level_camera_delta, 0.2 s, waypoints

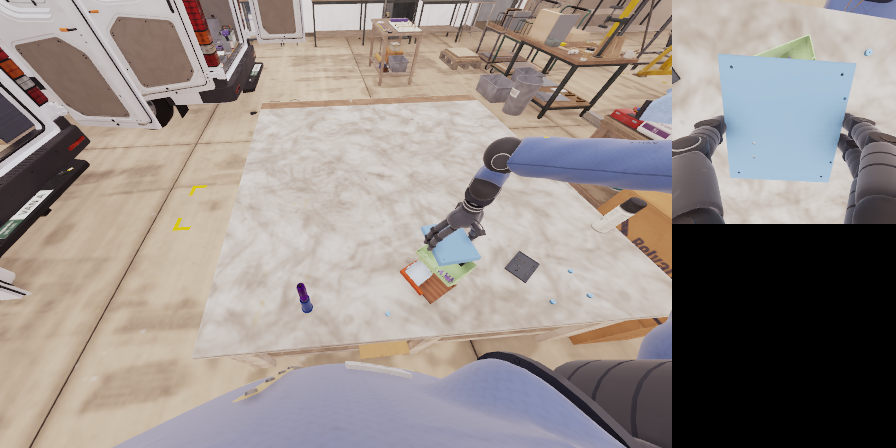R 422 694 472, 2 100 -1, -99 2 -16, 144, tips 0 -85 177, 15 82 178, -15 82 178. Base. Head -4 51. Camera 956, 0 78 62, 100 1 0

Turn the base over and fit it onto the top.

R503501488500482501485t500534505i500470505m500473504 B500500500
